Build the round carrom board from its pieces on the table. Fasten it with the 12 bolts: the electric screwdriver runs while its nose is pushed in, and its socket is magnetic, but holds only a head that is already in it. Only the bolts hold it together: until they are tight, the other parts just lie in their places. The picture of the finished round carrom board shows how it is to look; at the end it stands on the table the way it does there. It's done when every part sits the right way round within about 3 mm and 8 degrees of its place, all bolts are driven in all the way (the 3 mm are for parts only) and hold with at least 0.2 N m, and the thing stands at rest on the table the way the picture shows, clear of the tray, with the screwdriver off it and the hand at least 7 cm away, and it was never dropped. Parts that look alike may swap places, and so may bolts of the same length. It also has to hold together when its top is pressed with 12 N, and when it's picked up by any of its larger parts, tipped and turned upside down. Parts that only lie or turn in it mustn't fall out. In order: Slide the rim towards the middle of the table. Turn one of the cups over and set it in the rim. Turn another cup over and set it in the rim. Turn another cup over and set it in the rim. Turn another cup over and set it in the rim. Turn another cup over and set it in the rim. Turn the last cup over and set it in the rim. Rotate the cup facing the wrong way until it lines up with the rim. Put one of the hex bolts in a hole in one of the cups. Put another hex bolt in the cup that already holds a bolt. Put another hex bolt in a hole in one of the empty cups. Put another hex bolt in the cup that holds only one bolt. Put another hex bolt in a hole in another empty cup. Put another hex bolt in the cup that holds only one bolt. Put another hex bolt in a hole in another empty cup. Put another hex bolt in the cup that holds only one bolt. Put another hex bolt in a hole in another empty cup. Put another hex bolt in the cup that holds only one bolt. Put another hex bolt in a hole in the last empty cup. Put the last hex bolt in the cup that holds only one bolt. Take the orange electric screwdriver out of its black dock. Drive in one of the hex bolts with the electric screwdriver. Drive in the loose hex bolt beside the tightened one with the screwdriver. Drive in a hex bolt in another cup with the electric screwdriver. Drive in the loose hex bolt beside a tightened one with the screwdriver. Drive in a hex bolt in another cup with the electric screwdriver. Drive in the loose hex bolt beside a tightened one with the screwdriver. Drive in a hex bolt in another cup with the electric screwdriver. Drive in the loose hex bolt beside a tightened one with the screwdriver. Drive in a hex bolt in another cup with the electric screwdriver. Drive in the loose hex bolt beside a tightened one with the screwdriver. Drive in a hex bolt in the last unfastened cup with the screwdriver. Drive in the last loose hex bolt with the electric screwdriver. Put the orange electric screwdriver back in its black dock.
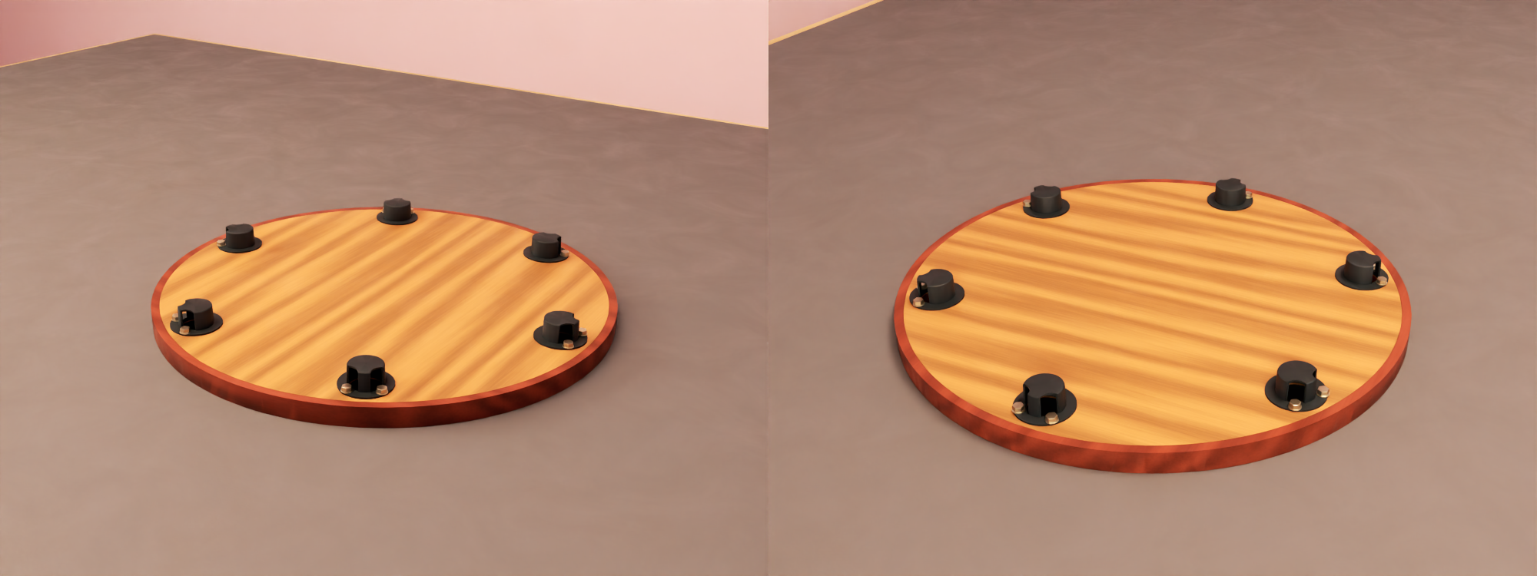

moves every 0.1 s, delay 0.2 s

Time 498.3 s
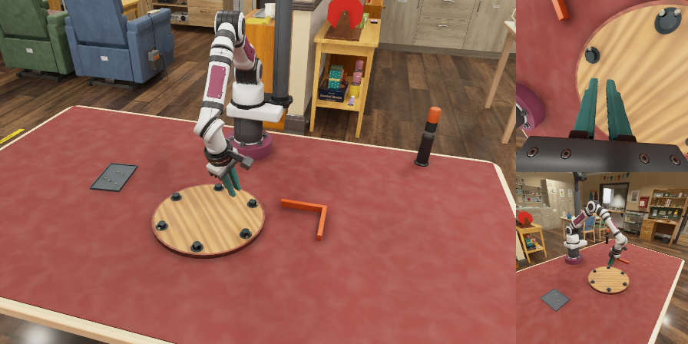C533 R484665476526591532441542431012

R477500499505512486500
R476500499504513486500
R476500500502514486500
R477500501501514486500
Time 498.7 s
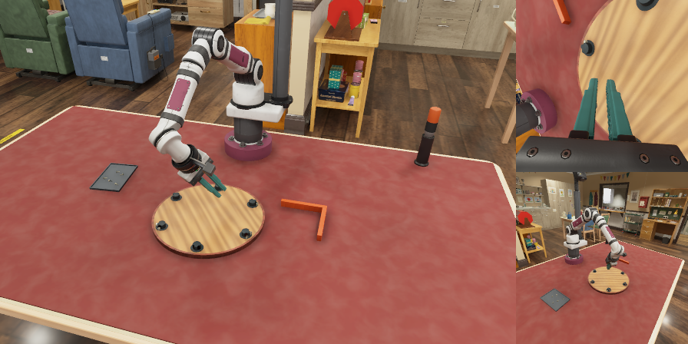C533 R475665476550580532440559445012

R478500503500514487500
R477500503499514487500
R477500503498515488500
R477500502497515488500
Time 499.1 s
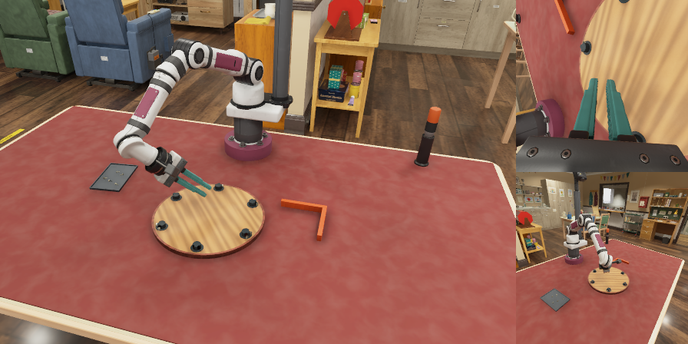C533 R466665477570568519443570457012

R477500503496516489500
R477500504495516490500
R477499505494517491500
R477499506494517492500
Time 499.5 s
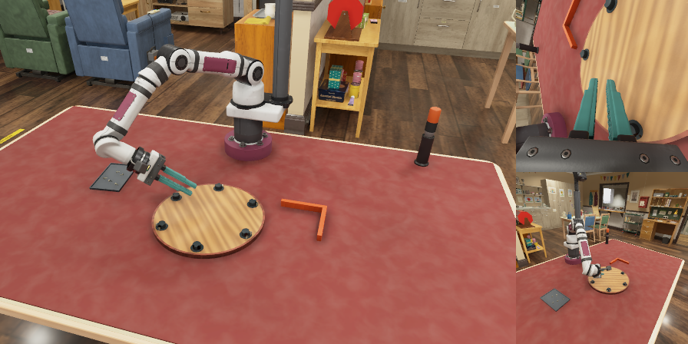C533 R456665478583556497446577465012

R477500506493517493500
R478500506493517494500
R478500507493518495500
R479500508493518496500
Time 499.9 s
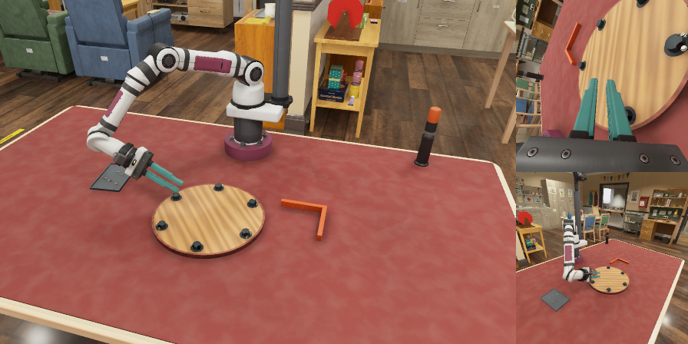C533 R448665481585547475447579470012

R480500508493518498500
R480500508493518499500
R479500509493518500500
R479500509493518500500
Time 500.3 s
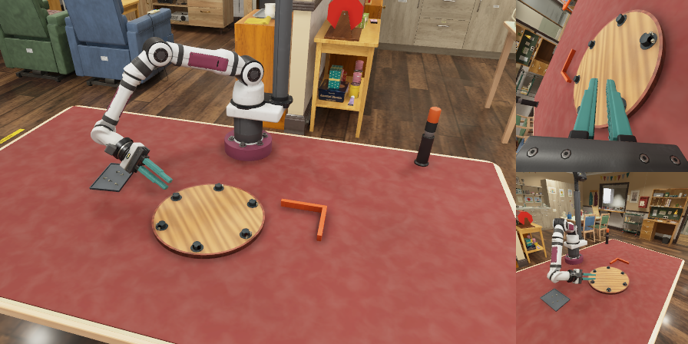C533 R439665484575538445443579477012

R480499509493518501500
R481499509494519502500
R482499510495519503500
R482499510495518504500
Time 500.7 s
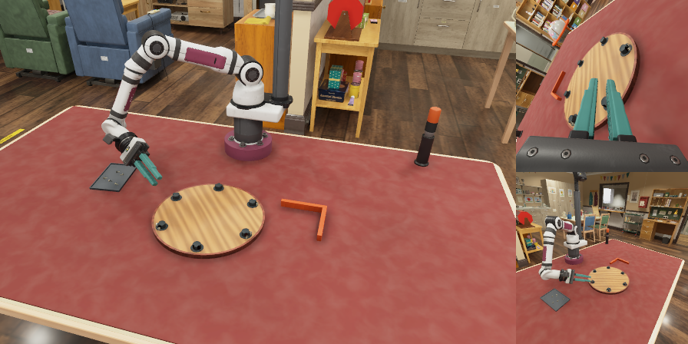C533 R430665488556532424437576485012

R482500510496518505500
R482500511497518506500
R483500512497519506500
R483500512497518507500
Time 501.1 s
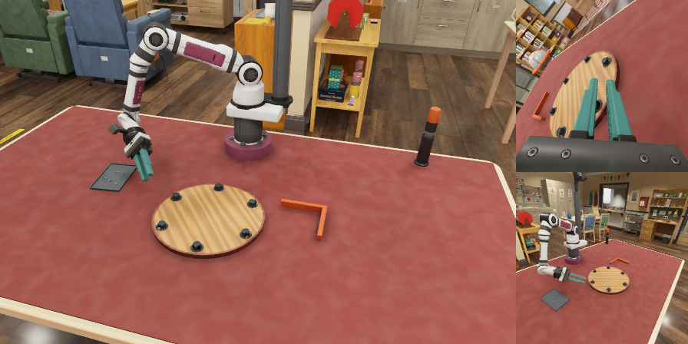C533 R423664493532530410429571499012

R484500512499518508500
R484500512500518508500
R485499513500518508500
R485499513500518508500
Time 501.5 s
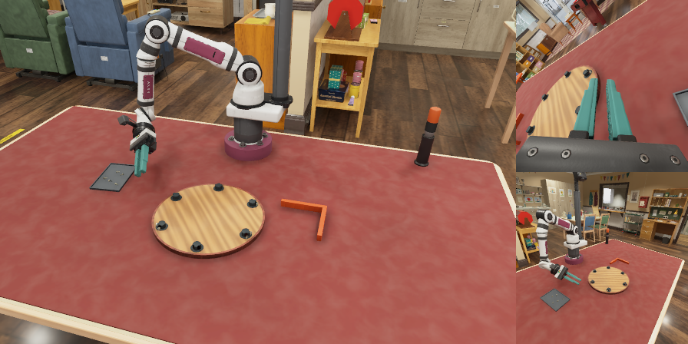C533 R416664498503530405424563517012

R485499513501518508500
R486499512503518509500
R486499513504517509500
R487500513504517509500
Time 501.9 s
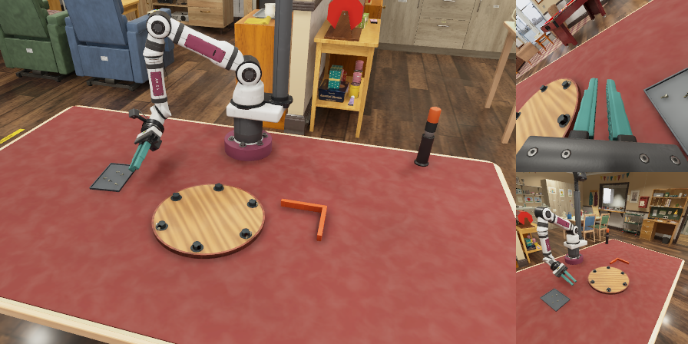C533 R410664503475531408424553538012

R487500513504517509500
R488500513506517509500
R488499514507517509500
R488499513507517509500
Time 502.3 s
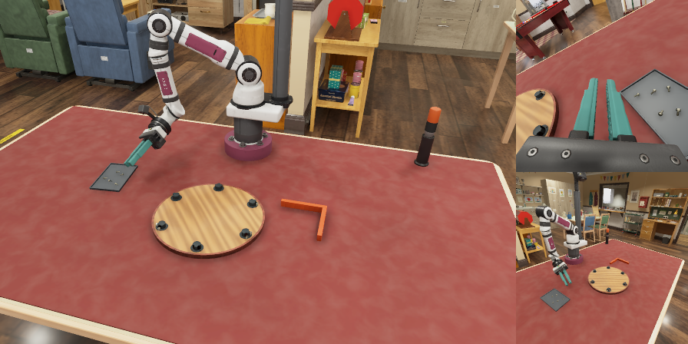C533 R405664509450532419430540559012

R488500513507517508500
R488500513508516508500
R488501514509516508500
R489505513510516508500
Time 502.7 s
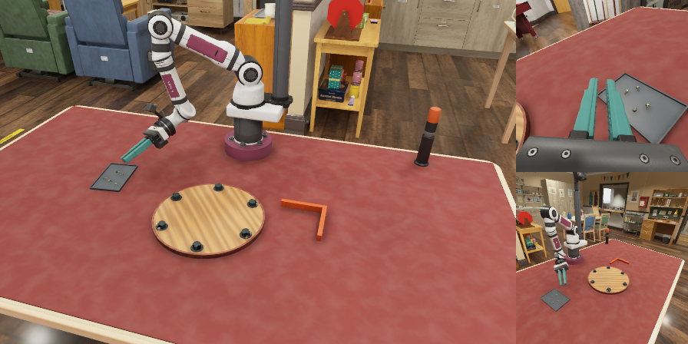C533 R400664514432533435441527576012

R489512512510516507500
R490522512510515506500
R491528510509513505500
R494528507506510504500
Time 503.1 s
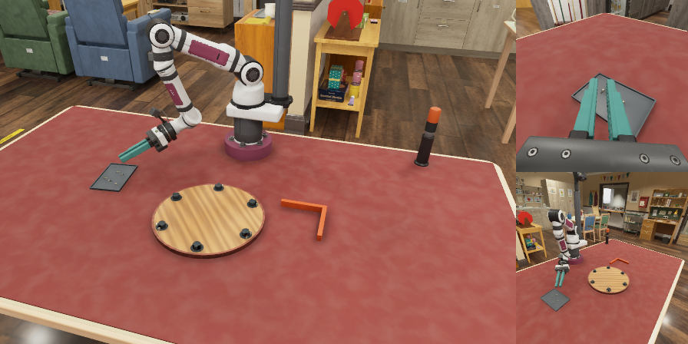C533 R395669521415533459459507591012

R497523504504506502500
R499516501
R500509500
R500504500
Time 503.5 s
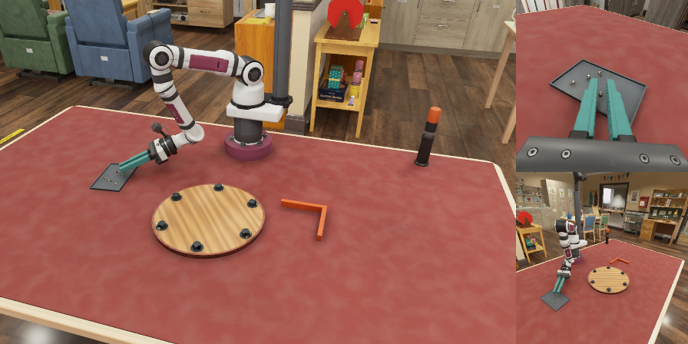C533 R394678523410532469467499595012

hold
hold
hold
hold
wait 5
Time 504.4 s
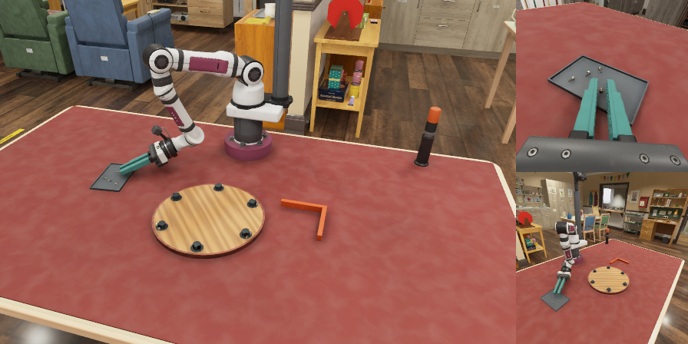C533 R394679523411533470468499595012

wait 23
R500502500
R500503500
R500504500
R500504500
R500504500
R500503500
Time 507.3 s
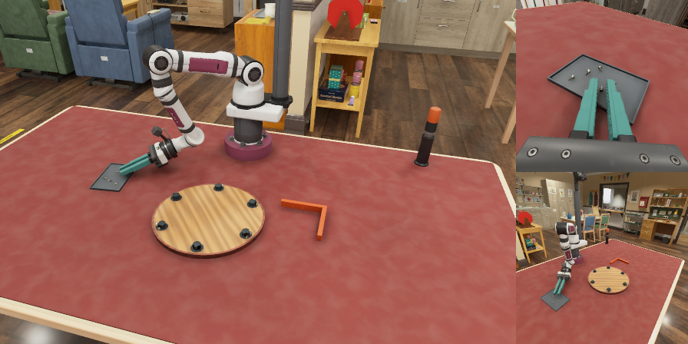C533 R394680523411533470468499595012

hold
hold
R500500500500500500488
hold
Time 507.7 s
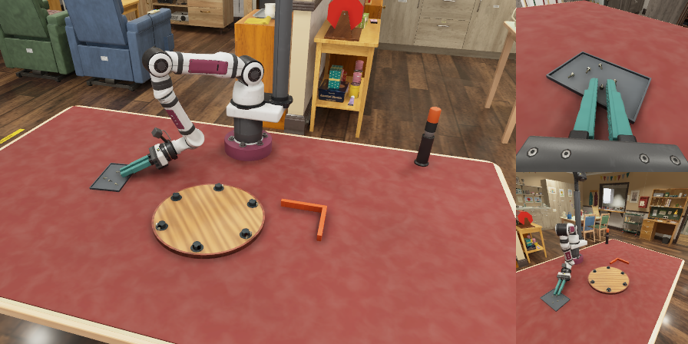C533 R394681523410532469468500595012

hold
hold
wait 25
R500498500
R501494500
